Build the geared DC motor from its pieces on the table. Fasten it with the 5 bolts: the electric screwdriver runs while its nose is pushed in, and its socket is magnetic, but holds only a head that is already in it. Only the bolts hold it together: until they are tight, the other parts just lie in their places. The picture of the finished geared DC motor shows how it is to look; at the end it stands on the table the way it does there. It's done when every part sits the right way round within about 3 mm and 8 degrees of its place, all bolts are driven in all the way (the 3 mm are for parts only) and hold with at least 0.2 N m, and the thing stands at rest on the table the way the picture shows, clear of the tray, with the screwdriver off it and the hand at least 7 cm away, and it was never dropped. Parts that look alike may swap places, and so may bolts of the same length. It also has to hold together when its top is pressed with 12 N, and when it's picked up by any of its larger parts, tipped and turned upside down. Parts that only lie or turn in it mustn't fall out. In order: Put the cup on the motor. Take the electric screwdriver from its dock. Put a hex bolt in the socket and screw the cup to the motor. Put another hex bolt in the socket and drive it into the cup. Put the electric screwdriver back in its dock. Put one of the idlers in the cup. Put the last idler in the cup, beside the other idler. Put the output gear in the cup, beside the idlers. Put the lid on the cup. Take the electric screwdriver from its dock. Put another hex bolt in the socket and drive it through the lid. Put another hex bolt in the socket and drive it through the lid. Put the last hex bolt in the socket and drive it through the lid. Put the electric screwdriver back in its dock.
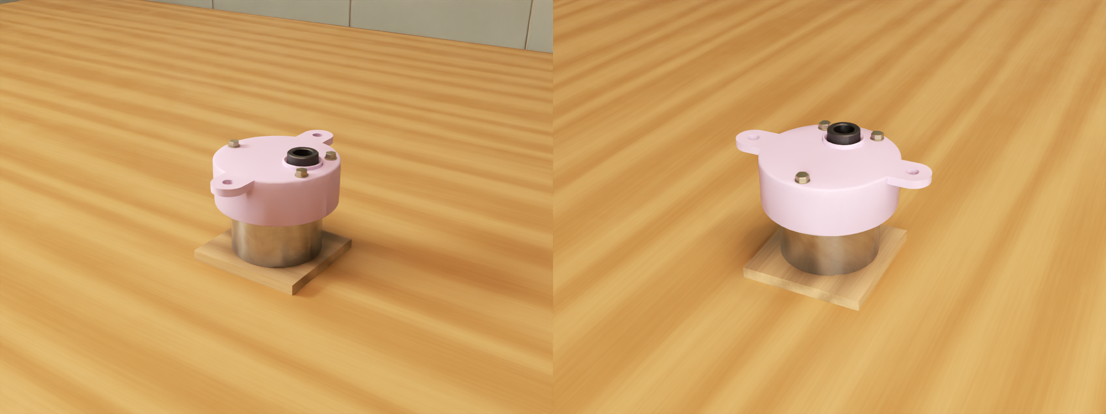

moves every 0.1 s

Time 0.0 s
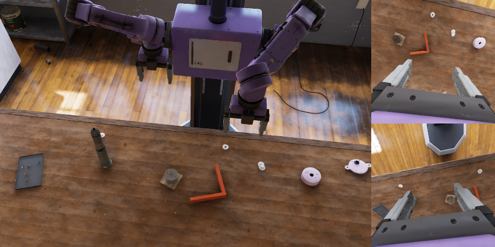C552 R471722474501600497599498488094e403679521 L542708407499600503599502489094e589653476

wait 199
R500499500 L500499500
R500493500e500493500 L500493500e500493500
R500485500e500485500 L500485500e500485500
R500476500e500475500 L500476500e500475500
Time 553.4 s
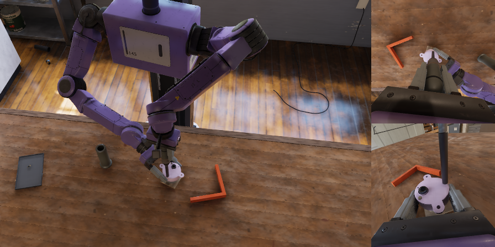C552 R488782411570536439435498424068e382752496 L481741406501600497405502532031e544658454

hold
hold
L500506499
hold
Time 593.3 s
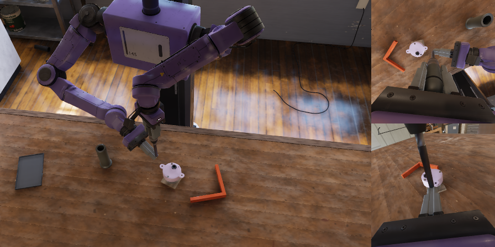C552 R471775425569538439434498425000e362744504 L470734424500600497435502576031e541651460

L500500501500525501500
L500500501500525500500
L499500501500525500500
L500500501500524500500
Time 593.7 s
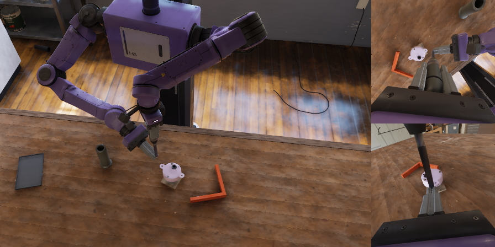C552 R471775425570538439435498424000e362744504 L470734425499600497459502591031e543654458

L500500501501518500500
hold
hold
hold
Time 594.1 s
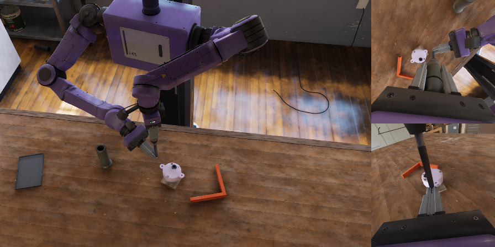C552 R472775425570538439435498424002e362744504 L470734425498600498471502596031e544656457

hold
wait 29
R500499500500500500514
R500499500500500500512
Le503505497
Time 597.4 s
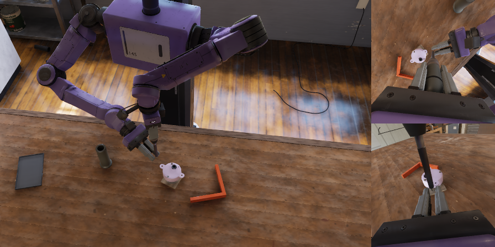C552 R472774425570538439435498424014e362744504 L470735425498600498471501596031e544656457

hold
hold
hold
L500498500
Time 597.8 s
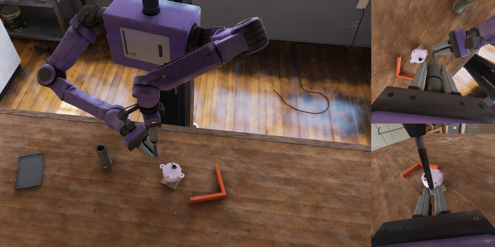C552 R472774425569538439435498424014e362744504 L470735425498600498471501596031e545657456

L500496500500497500500
R501501500500500500540 L501494500500492500500e502500500
R503501498500500500540 L504491499500484500500
R506502496500500500540 L509490497500478500500
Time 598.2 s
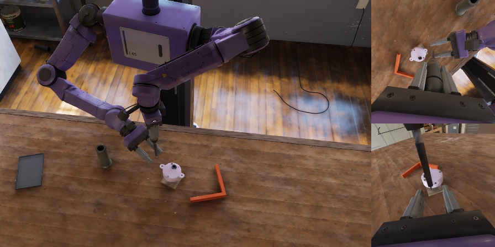C552 R472775424569538439434498424054e362744504 L470733425498600498461501592031e545657456

R511504492499500499540 L516492493500471500500
R515506488499500499534 L523495490500467500500
R519508484 L530499488500464500500
R521508483499500499500 L533502486499464500500
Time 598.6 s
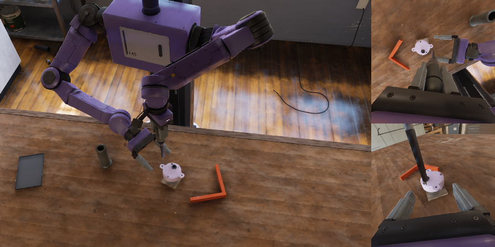C552 R477777420570537439435498424088e366746501 L478732421499600498431501572031e549655460

R522509483 L535504486500464500500
R520509484 L533505487500466499500
R519508485 L528505489500471499500
R517508486e521505490 L521505492500477499500
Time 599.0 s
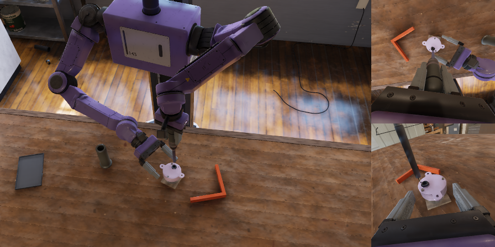C552 R483780415570536439435498424088e374747497 L488734417500600497409501542031e553654464

R515507487 L514505495500485500500
R513506489 L508503497500492500500
R509504492
R506502495 L501500500
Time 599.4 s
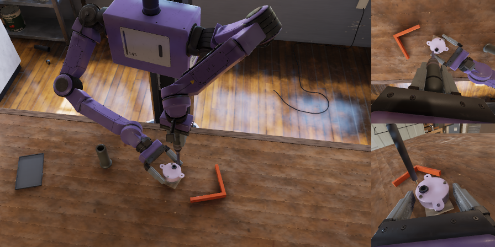C552 R487782411570536439435498424088e380748494 L491735416501600498406501533031e555654465

R503501498
hold
hold
hold
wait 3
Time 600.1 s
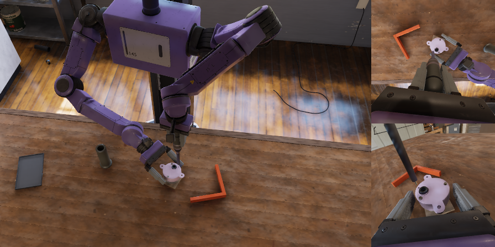C552 R488782411570536438435498424088e381748494 L491735416501600498406501533031e555654465

hold
hold
hold
hold
R500500500500500500493
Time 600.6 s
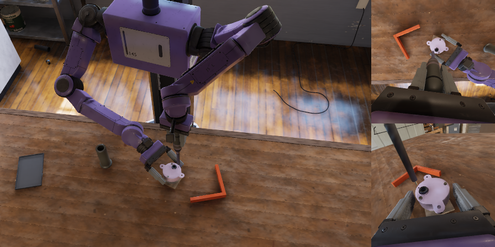C552 R488782411570536438435498424088e381748494 L491735416501600498406501533031e555654465

hold
R500500499500500500493
hold
R500500500500500500493
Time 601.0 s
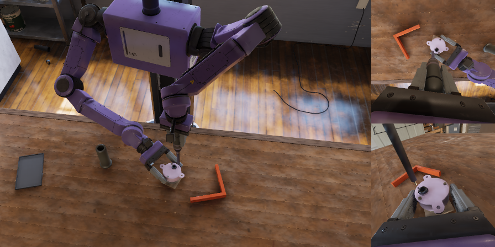C552 R488782411570536439435498424069e381748493 L491735416501600498406501533031e555654465

hold
R500500500500500500493
hold
R500499500500500500493
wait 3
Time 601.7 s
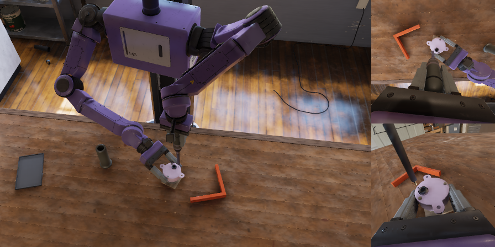C552 R488782411570536439435498424068e381748493 L491735416501600498406501533031e555654465

hold
hold
hold
hold
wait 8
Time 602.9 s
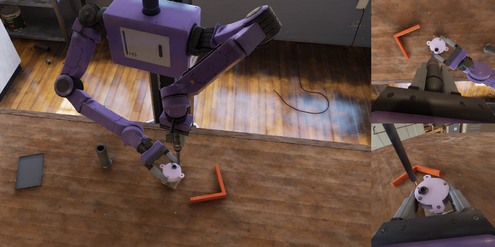C552 R488782411570536439435498424068e381748493 L491735416501600498406501533031e555654465

hold
hold
hold
hold
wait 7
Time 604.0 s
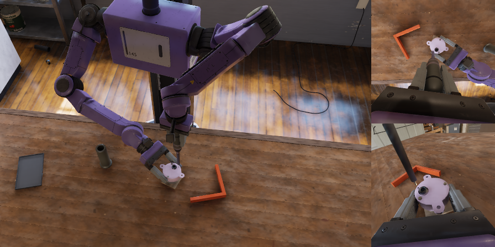C552 R488782411570536439435498424068e381748493 L491735416501600498406501533031e555654465

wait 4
L500500500
hold
L499502500
L499503500
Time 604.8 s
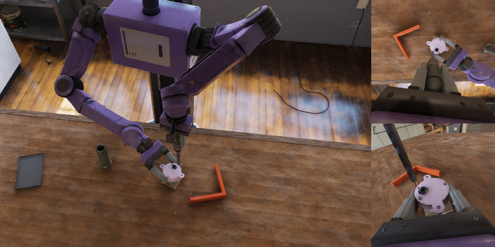C552 R488782411570536439435498424068e381748493 L491735415501600498406501533031e554654465

L499504500
L500504500
L500503500
hold
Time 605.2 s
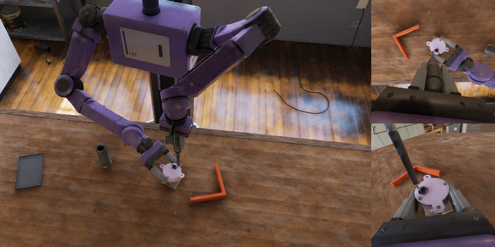C552 R488782411570536439435498424068e381748493 L491737415501600498406501533031e554654464

hold
L500500501
hold
L501500501
hold
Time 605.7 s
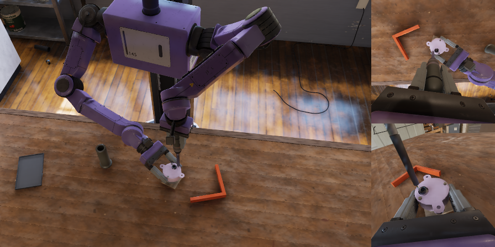C552 R488782411570536439435498424068e381748493 L491738415501600498406501533031e554654464

L500499501
L499499502
L498499501
hold
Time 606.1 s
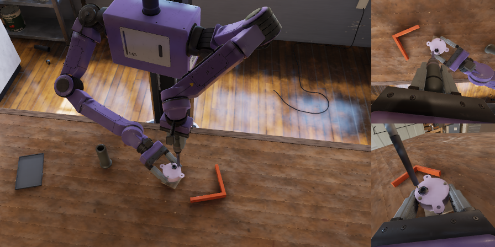C552 R488782411570536439435498424068e381748493 L491738416501600497406502533031e554654464

L500499499
hold
L502500500
hold
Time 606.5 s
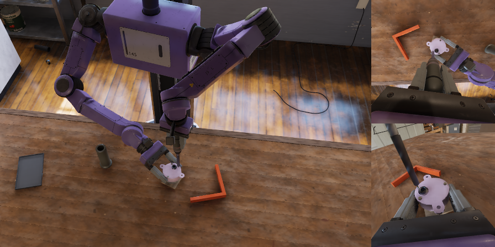C552 R488782411570536439435498424068e381748493 L491738415501600498406501533031e554654464

L501500502
L500500502
L499501501
hold
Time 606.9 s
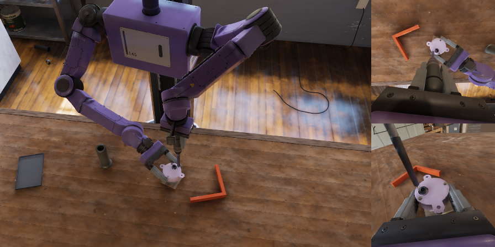C552 R488782411570536439435498424068e381748493 L491738415500600497406501533031e555655464

hold
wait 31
L500500500
L500503500
L500506500
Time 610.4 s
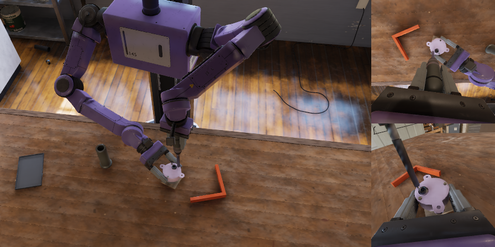C552 R488782411570536439435498424068e381748493 L491739415501600497406501533031e554655463

L500507501
L500508501
hold
hold
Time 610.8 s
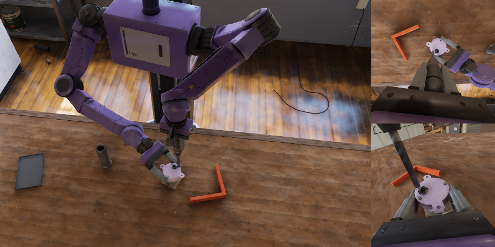C552 R488782411570536439435498424068e381748493 L491740415501600497406502533031e554655463

L500504500
hold
hold
L500504501
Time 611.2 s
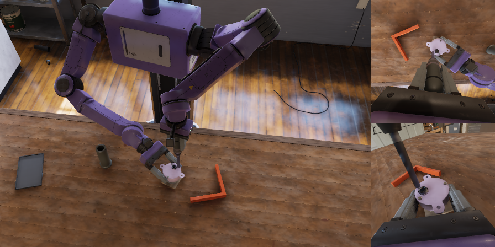C552 R488782411570536439434498424068e381748493 L491740415501600497406502533031e554655463

L500505501
hold
hold
hold
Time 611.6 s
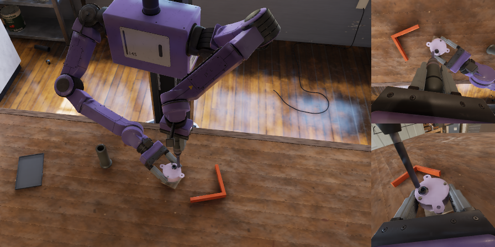C552 R488782411570536438434498425068e381748493 L491740415501600497406502533031e554655463

hold
L501505500
hold
hold
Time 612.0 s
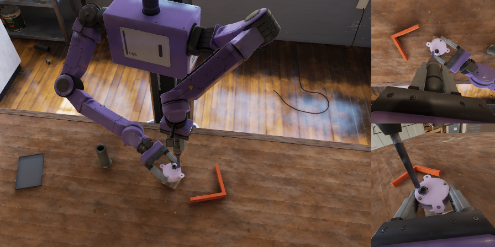C552 R488782411570536438434498425068e381748493 L491741415501600497406502533031e554655463

L500505500
hold
L500505501
hold
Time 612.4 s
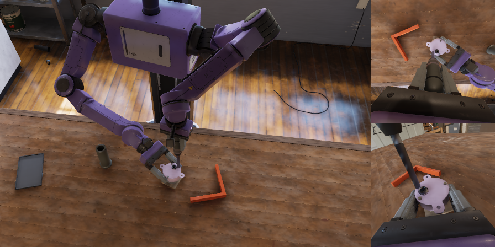C552 R488782411570536438434498425068e381748493 L491741415501600497406502533031e554655463

hold
hold
L500505500
hold
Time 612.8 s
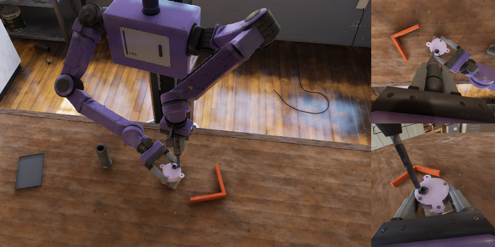C552 R488782411570536438434498425068e381748493 L491741415501600497406502533031e554655463

L500505500
hold
hold
hold
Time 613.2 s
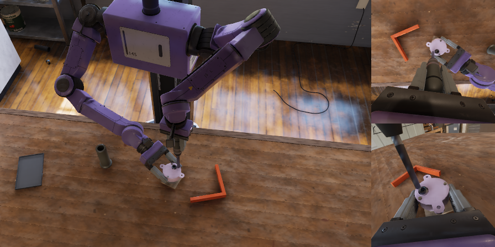C552 R488782411570536438434498425068e381748493 L491741415501600497406502533031e554655462

L500505501
hold
L500505501
hold
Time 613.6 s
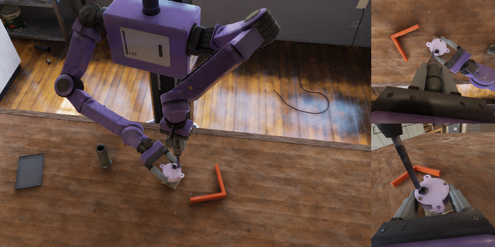C552 R488782411570536438434498425068e381748493 L491741415501600497406502533031e554655463

L501505500
hold
hold
L500506500
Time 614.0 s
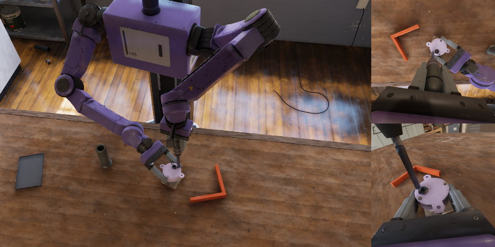C552 R488782411570536438434498425068e381748493 L491741415501600497406502533031e554655463

hold
hold
L500505500
hold
hold
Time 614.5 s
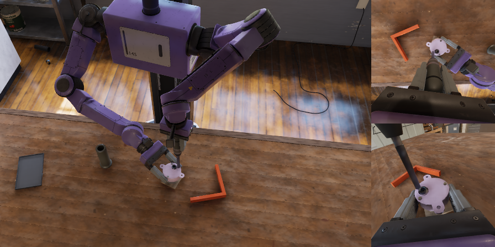C552 R488782411570536438434498425068e381748493 L491741415501600497406502533031e553655462

hold
hold
Le483483509
hold
hold
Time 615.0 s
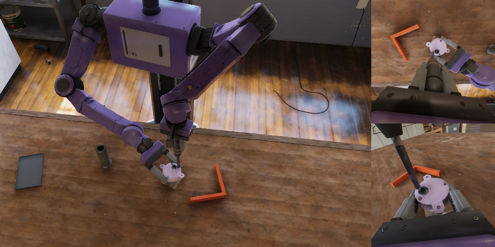C552 R488782411570536438434498425068e381748493 L491741415501600497406502533031e550652464

hold
hold
hold
hold
hold
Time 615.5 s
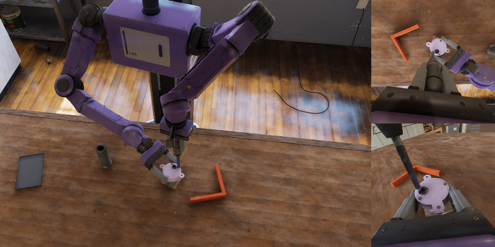C552 R488782411570536438434498425068e381748493 L491741415501600497406502533031e549651465

hold
hold
hold
hold
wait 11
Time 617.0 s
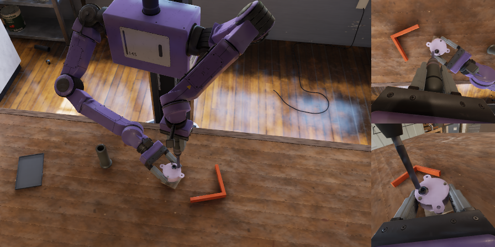C552 R488782411570536438434498425068e381748493 L491741415501600497406502533031e549651465

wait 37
L501503500
R500500500 L501500500
L501497500
L500492501
R500500500500500500520 L500487501
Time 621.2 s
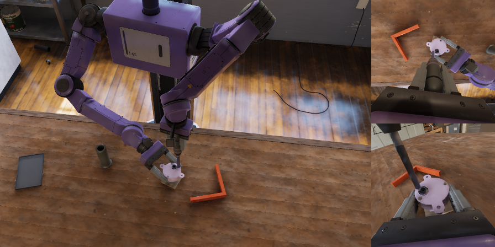C552 R488782411570536439435499424073e381748493 L491740415501600497406502533031e549651466

R500500500 L500482500
L500477500
L500479501
L500484500
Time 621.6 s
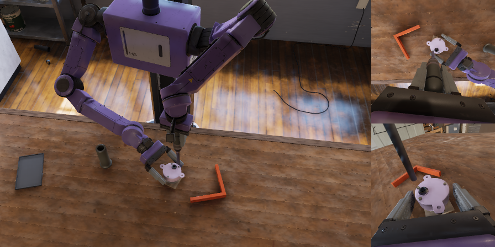C552 R488782411570536438434498425088e381748493 L491734415501600497406501533031e550649468

R498500502 L500489500
R495498504
R489495510
R483492515
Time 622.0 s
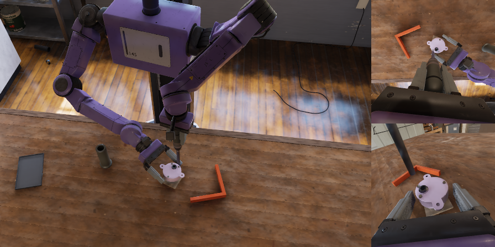C552 R486781412570537438434498425088e379748494 L491732415501600498406501533031e550649469

R478488522 L497497501
R474484527502500502500 L493494501
R471481533504500504500e463487516 L486487503
R470478538506499507500 L477480505
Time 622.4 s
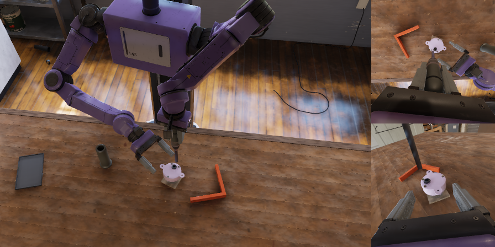C552 R478776421569540439434498425088e369746499 L488730416501600498406501533031e549648469

R470477542507499509500 L467475507
R470474545508499510500e463469512 L457473509
R471474546509500511500 L450477510
R471473547510500511500 L445483512
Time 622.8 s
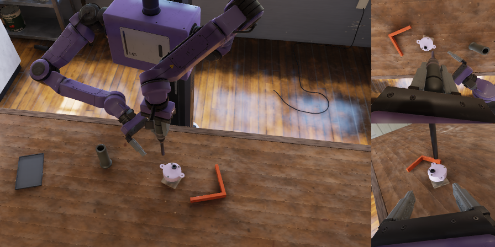C552 R468768435564552443434498425088e357738503 L475722418501600498406502533031e540645469

R472474545510500511500 L442490512
R475477542509499510500e476466511 L440495512
R480481534508499508500 L439498512
R485487525506499506500 L439498513
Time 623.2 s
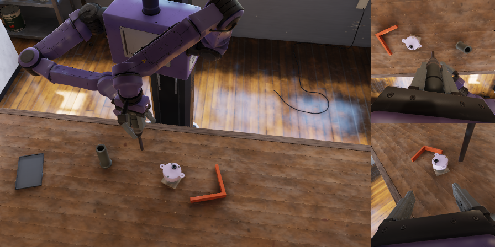C552 R460761448558563448435498424088e349727507 L456720422501600498406502533031e526643467

R491492515504500504500 L439499513
L439499512
R499498503 L439500512
L440500511
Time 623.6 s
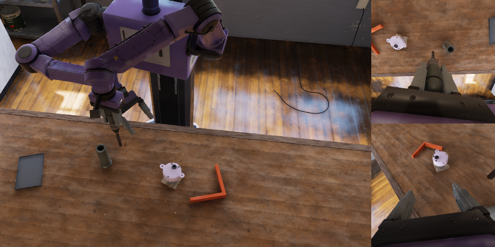C552 R458759451557566450435498424088e347724508 L436720426501600498406502533031e510645466

L444501511
L452502509
L464503507
L477503504
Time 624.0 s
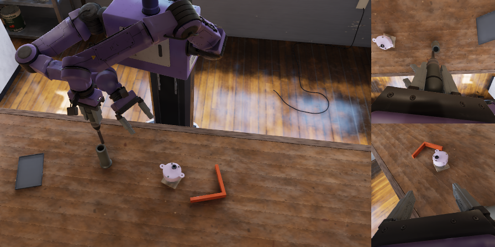C552 R458759451557566450435498424088e347723508 L421721429501600498406502533031e496650466

L488502502
hold
hold
hold
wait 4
